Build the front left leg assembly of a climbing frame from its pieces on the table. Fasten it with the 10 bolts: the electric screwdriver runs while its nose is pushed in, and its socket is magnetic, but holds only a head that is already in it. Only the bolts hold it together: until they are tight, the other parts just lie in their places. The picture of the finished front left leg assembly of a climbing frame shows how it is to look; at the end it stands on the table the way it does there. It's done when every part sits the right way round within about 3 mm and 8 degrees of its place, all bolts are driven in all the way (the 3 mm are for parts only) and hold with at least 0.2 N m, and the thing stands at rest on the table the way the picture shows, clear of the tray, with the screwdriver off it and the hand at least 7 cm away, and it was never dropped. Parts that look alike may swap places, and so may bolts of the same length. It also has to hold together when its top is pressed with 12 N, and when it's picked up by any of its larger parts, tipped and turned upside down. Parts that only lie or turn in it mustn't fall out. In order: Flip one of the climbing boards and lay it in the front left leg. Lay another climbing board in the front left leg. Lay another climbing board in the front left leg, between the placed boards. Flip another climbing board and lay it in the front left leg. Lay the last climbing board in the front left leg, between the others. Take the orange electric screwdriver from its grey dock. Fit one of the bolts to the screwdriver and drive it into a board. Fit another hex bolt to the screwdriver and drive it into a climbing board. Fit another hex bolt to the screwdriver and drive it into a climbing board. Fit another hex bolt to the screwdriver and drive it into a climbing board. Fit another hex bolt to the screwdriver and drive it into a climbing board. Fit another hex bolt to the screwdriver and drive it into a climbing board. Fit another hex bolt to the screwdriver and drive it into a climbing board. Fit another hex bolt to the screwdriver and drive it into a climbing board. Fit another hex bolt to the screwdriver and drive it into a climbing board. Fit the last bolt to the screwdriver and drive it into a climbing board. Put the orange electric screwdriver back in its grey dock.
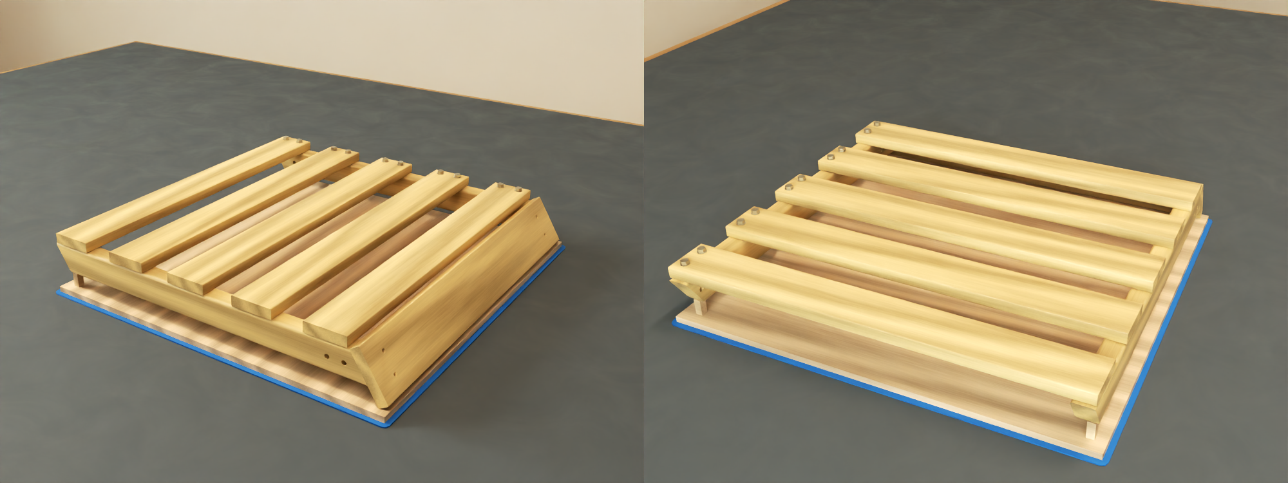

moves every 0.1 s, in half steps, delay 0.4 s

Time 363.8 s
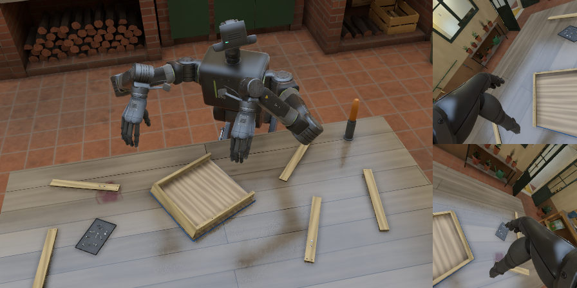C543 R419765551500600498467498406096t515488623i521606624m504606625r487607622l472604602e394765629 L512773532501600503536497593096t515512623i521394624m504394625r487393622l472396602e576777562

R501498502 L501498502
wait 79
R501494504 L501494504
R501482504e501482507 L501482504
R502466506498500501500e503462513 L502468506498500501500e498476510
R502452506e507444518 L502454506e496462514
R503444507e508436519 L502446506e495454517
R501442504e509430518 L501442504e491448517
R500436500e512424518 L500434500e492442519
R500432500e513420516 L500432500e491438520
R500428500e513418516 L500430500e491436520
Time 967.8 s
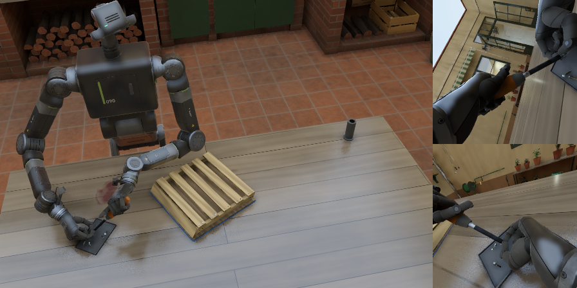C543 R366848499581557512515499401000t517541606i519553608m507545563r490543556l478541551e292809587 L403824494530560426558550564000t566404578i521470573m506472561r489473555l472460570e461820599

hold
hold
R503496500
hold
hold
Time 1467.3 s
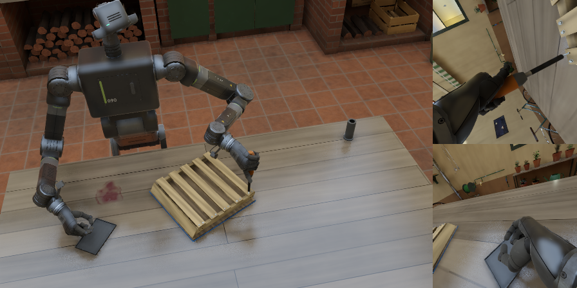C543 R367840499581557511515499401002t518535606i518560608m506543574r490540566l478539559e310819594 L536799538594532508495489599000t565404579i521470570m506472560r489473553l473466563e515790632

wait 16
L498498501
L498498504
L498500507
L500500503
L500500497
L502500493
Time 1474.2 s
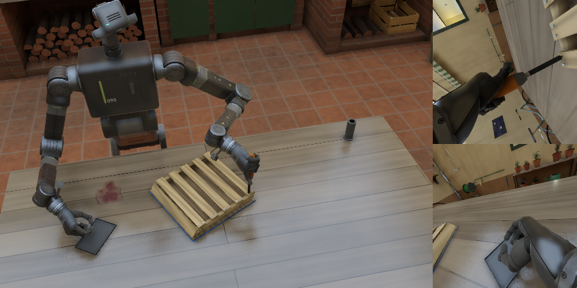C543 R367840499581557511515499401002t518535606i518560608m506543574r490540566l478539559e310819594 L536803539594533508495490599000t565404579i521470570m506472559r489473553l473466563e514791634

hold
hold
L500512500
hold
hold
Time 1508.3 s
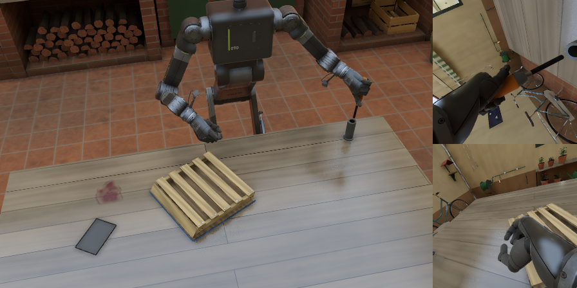C543 R492809591581557510514499401002t518535606i518560608m506543574r490540566l478539559e429814678 L659784629595532500504488599000t565404579i521470571m506472560r489473553l473467562e629804720

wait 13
L497498500
L497504503
L497510505
L495522507
L493534508
L494546505
L497548503
L497552500
L499550498
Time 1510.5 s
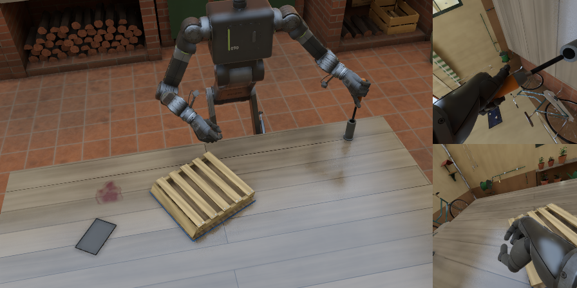C543 R492809591581557510514499401002t518535606i518560608m506543574r490540566l478539559e429814678 L659788630595532500504488599000t565404579i521470571m506472560r489473553l473467562e628804722

L497550497
L497546497
L497534500
L499520498
L499508498
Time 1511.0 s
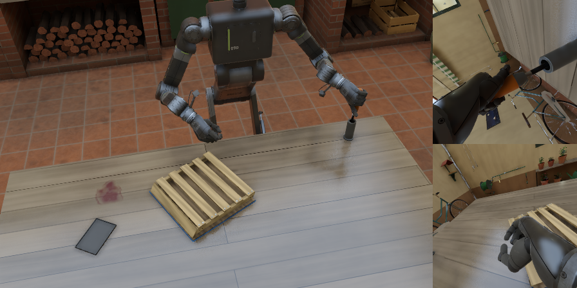C543 R492809591581557510514499401002t518535606i518560608m506543574r490540566l478539559e429814678 L658801631595532500503488599000t565404579i521470571m506472560r489473553l473467562e623808728

hold
L500498500
hold
hold
L499500498
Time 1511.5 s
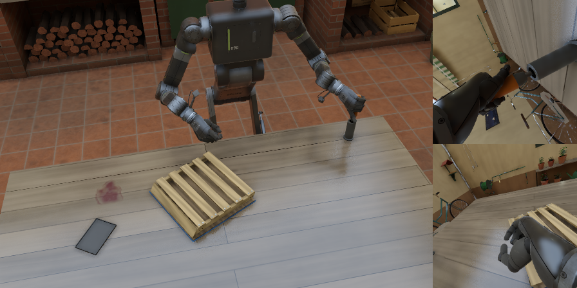C543 R492809591581557510514499401002t518535606i518560608m506543574r490540566l478539559e429814678 L658808630595532500504488599000t565404579i521470571m506472560r489473553l473467562e619810730

L499504498
L500508500
L500508500
L500508500
L499508498
L499508498
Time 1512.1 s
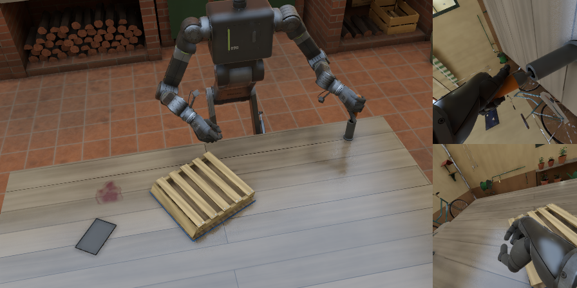C543 R492809591581557510514499401002t518535606i518560608m506543574r490540566l478539559e429814678 L658809630595532500504488599000t565404579i521470571m506472560r489473553l473467562e619810731

L499508498
L499508498
L499508498
L500508500
L498508501
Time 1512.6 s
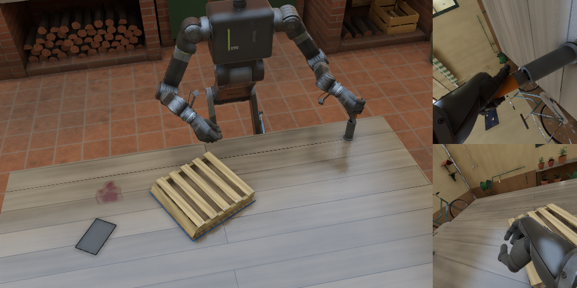C543 R492809591581557510514499401002t518535606i518560608m506543574r490540566l478539559e429814679 L658811630595532500504488599000t565404579i521470571m506472560r489473553l473467562e618810731

L498506501
hold
hold
hold
hold
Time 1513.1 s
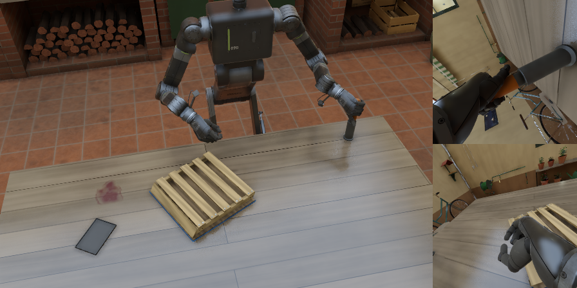C543 R492809591581557510514499401002t518535606i518560608m506543574r490540566l478539559e429814679 L658814630595532500504488599000t565404579i521470571m506472560r489473553l473467562e617811732

hold
L502500499i500501494m499499495r500499496
Li500498503m499498506r500499506l500498504
Li500482522m499486530r500489530l499488518
Lt499500501i501458532m500461547r499467547l496470527
Li502458526m500447541r498455540l495472521
Li502467512m500460519r498461520l496477511
L502500499i501488503m500481506r499477507l499490503
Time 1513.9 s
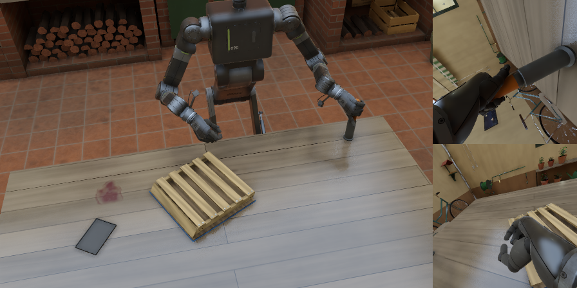C543 R492809591581557510514499401002t518535606i518560608m506543574r490540566l478539559e429814679 L658814630595533500504488599000t565404579i521470571m505472560r489473554l473467563e617811732

Lt499500501i500494501m500492501r499490503l500495501
Lm500496501l500498500
Li500498500
hold
L500500500
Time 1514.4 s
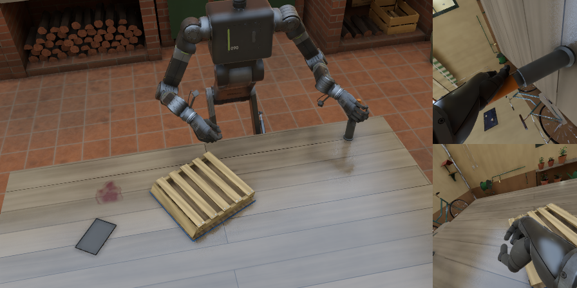C543 R492809591581557510514499401002t518535606i518560608m506543574r490540566l478539559e429814679 L658815630594533500504488599000t565404579i523422605m505420610r487425604l468433591e617811732

L500498503
L498498504
L497496505
L495496507
L495496507
L495498507t500501500
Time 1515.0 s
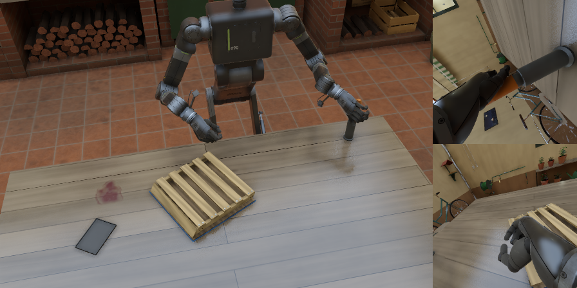C543 R492809591581557510514499401002t518535606i518560608m506543574r490540566l478539559e429814679 L658815631595533500504488599000t564404580i523420605m505416611r487421606l468431591e617811732

L497498505
L498498504t501501500
hold
L500500500t501500500
hold
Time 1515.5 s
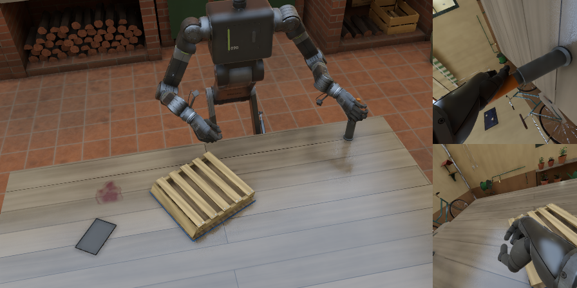C543 R492809591581557510514499401002t518535606i518560608m506543574r490540566l478539559e429814678 L657814632595532500504488599000t563404580i523420605m505416611r487421606l468431591e617811734

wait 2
Lt501501501
L497498497
L497498493
L492498483
L484498474
L472492466t499499499
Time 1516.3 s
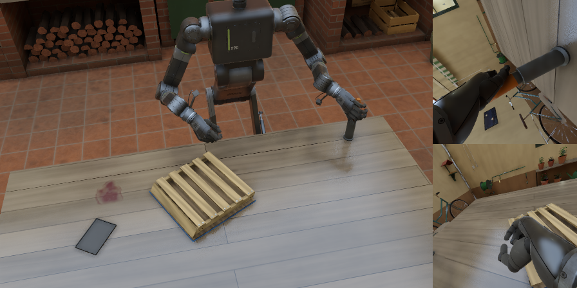C543 R492809591581557510514499401002t518535606i518560608m506543574r490540566l478539559e429814678 L656814633595533500504488599000t564404580i523420605m505416611r487421606l468431591e616811734

L460484463
L447474463
L434462466
L429446469
L435430470
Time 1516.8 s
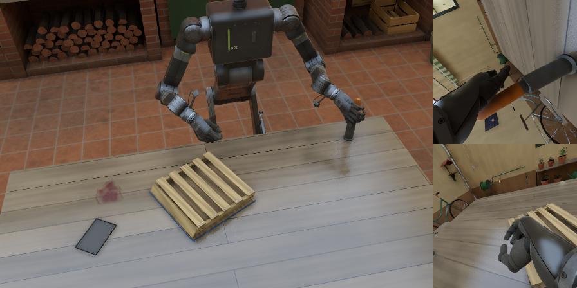C543 R492809591581557510514499401002t518535606i518560608m506543574r490540566l478539559e429814679 L652813628595532500504488599000t564405580i523420605m505416611r487421606l468431591e615813729

L450420473
L465412479
L476416483
L484436487
L489464493
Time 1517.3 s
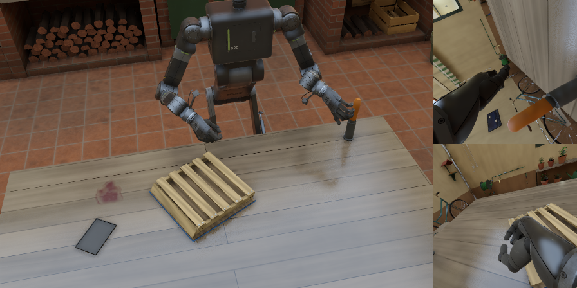C543 R491809591581557510514499401002t518535606i518560608m506543574r490540566l478539559e429814678 L636800619595532500504488599000t564404579i523420605m505416611r487421606l468431591e608817713

L495482497
L500494500
hold
hold
hold
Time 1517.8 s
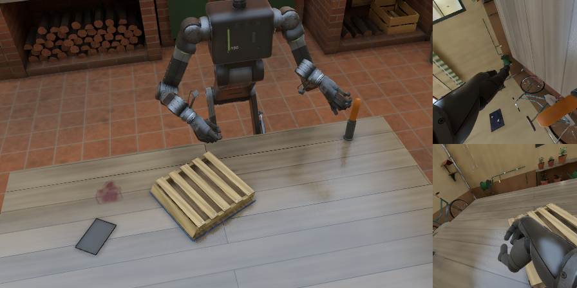C543 R491809591581557510514499401002t518535606i518560608m506543574r490540566l478539559e429814678 L631784616595533500504488599000t564404579i523420605m505416611r487421606l468431591e606816697

hold
hold
hold
hold
hold
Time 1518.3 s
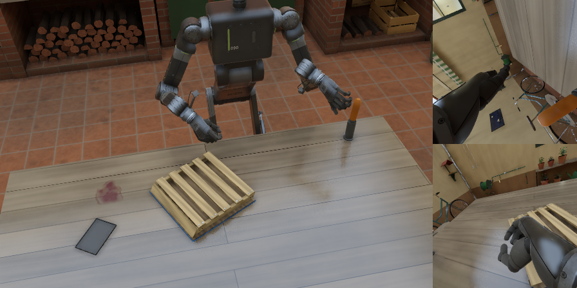C543 R492809591581557510514499401002t518535606i518560608m506543574r490540566l478539559e429814679 L631784616595532500504488599000t564404579i523420605m505416611r487421606l468431591e606816696

hold
hold
hold
hold
hold
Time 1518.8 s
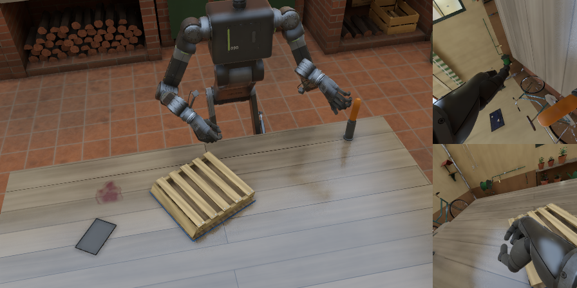C543 R492809591581557510514499401002t518535606i518560608m506543574r490540566l478539559e429814679 L631784616595532500504488599000t564404579i523420605m505416611r487421606l468431591e606816696

done
